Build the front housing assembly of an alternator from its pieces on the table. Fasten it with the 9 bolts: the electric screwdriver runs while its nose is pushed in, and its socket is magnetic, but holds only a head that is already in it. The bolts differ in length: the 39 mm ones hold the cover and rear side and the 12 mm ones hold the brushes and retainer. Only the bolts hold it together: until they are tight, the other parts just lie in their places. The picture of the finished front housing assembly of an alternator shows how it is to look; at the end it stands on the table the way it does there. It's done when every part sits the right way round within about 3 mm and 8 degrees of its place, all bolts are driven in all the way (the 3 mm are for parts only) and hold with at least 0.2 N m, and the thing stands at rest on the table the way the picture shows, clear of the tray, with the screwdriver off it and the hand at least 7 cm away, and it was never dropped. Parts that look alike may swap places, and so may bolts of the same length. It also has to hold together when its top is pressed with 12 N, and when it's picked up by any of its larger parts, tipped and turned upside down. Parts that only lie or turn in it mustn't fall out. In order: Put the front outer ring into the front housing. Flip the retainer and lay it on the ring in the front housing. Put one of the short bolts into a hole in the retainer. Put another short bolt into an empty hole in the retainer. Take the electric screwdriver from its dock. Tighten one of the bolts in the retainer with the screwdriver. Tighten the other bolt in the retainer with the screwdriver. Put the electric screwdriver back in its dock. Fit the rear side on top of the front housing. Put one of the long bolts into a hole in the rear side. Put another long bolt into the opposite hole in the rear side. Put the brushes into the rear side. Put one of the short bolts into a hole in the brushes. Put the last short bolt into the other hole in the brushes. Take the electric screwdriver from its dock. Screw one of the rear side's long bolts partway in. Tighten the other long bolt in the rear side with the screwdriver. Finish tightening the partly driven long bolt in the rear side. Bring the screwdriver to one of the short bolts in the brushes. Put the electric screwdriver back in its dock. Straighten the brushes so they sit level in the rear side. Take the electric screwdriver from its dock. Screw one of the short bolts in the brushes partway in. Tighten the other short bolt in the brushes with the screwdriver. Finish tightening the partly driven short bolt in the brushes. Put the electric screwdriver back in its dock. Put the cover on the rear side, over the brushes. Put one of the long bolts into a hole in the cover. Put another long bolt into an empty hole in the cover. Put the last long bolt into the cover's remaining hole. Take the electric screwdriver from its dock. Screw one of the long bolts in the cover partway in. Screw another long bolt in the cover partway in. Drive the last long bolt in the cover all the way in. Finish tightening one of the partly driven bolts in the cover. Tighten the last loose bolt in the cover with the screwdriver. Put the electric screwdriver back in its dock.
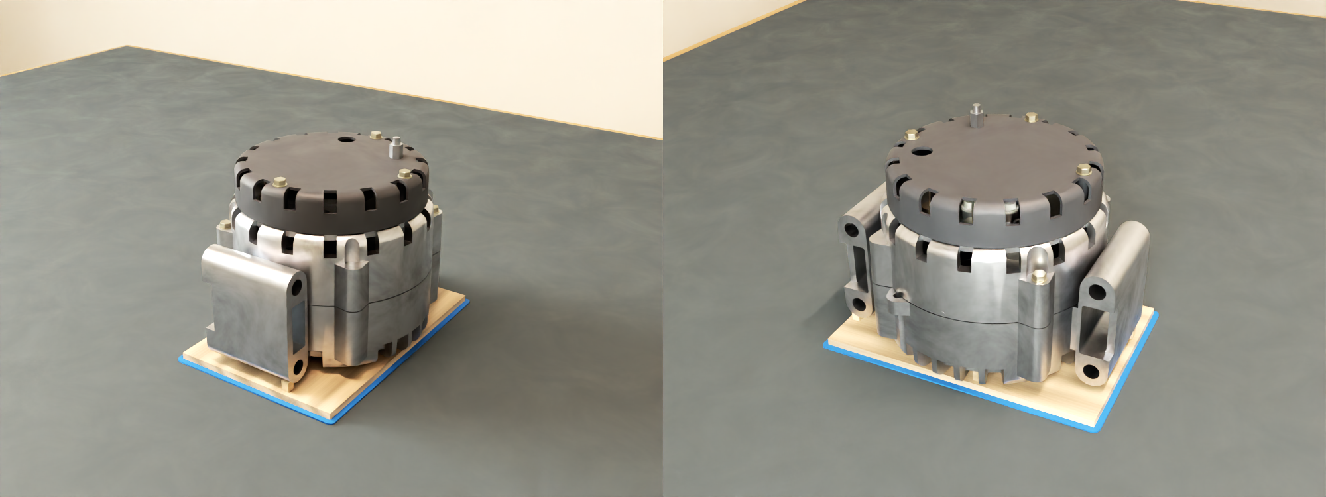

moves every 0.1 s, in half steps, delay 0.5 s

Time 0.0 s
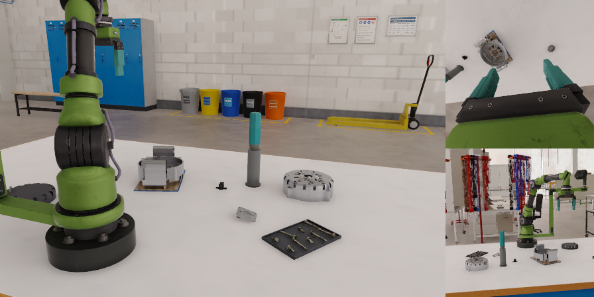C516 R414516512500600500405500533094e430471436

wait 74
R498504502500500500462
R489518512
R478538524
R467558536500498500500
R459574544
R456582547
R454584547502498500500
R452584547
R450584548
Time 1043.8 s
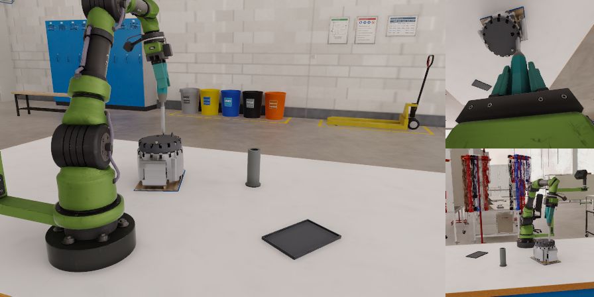C516 R457526522520598498504502600036e439476446

hold
hold
hold
hold
hold
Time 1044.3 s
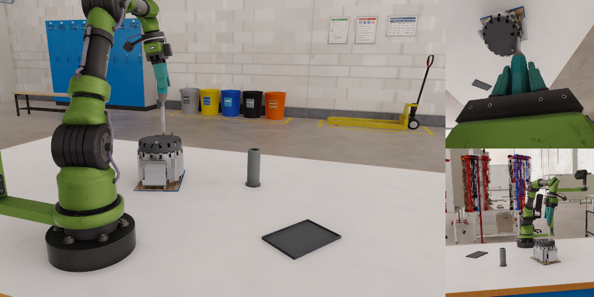C516 R457526522520598498504502600036e439476446

hold
hold
hold
hold
hold
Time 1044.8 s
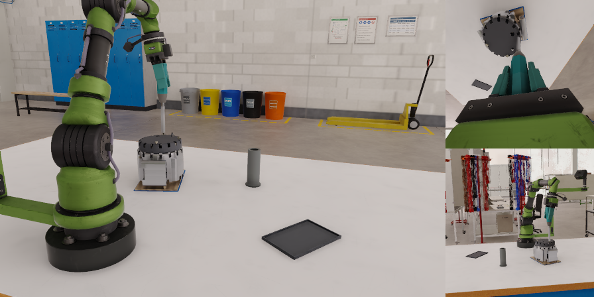C516 R457526522520598498504502600036e439476446

hold
hold
hold
hold
hold
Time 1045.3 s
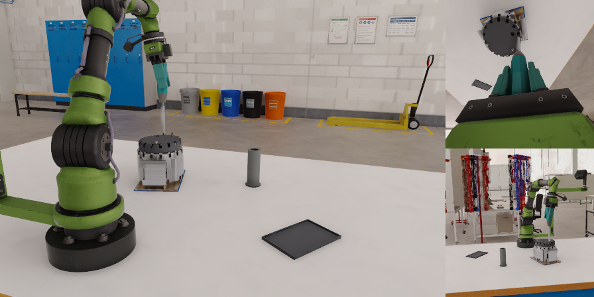C516 R457526522520598498504502600036e439476446

hold
hold
hold
hold
hold
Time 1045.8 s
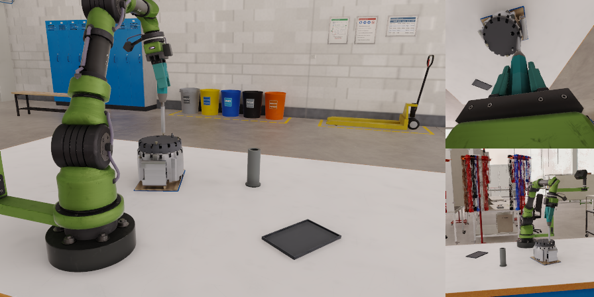C516 R457526522521598497504502600036e439476446

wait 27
R498500502
R498502502
hold
R500502500
R500502500
R500502500
R500502500
R500504500
hold
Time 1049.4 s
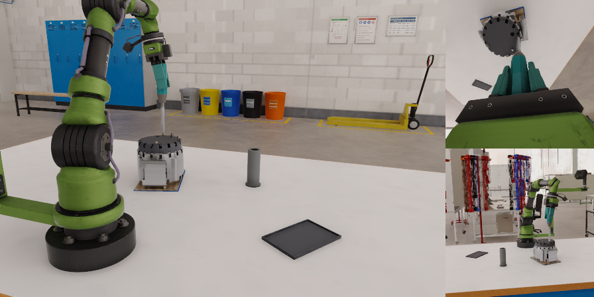C516 R457526522521598497504502600036e439476446

R500506500
R500508500
R498508500
hold
hold
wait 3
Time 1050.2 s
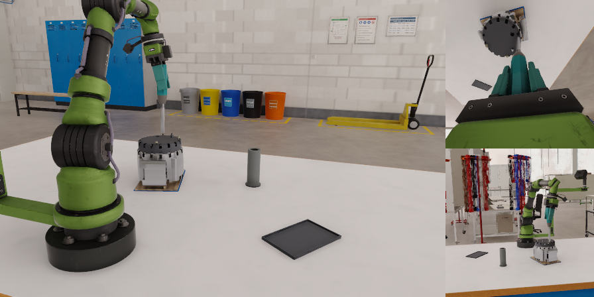C516 R457527522521598497504502600036e439476446

hold
hold
hold
hold
hold
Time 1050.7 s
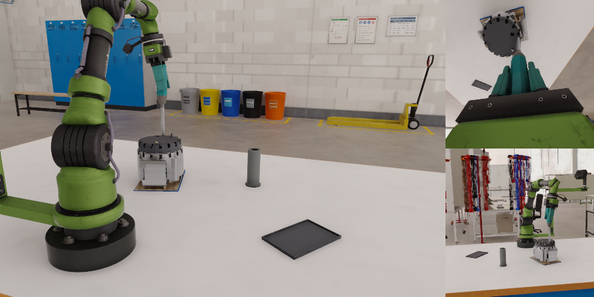C516 R456527522521598497504502600036e439476446

hold
hold
hold
hold
hold
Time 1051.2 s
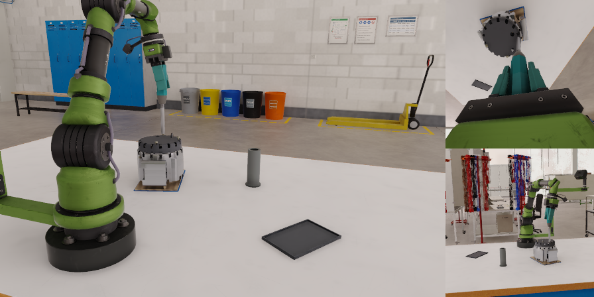C516 R456527522521598497504502600036e439476446

hold
hold
hold
hold
hold
hold
hold
R500504500
R500500500
R500500500
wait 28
R500506500
hold
R500506500
R500506500
R500508500
hold
